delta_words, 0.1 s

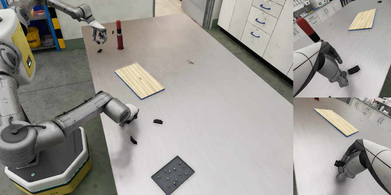R -102 791 700, -17 98 12, 54 -1 84, 6, tips 17 35 122, 18 67 124, 7 47 80, -10 43 71. L -330 737 1387, -4 98 -20, -97 1 23, 15, tips 16 -29 122, 17 -73 124, 7 -47 80, -11 -44 71. Base. Camera 794, 0 67 74, 100 0 0

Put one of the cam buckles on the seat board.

R left 1 down 2 near 1 tipaway 0 close 6t500506498i501493497m500500497r500500497 L right 0 open 1t499500500i500500500m500500501r500500500 B500500500
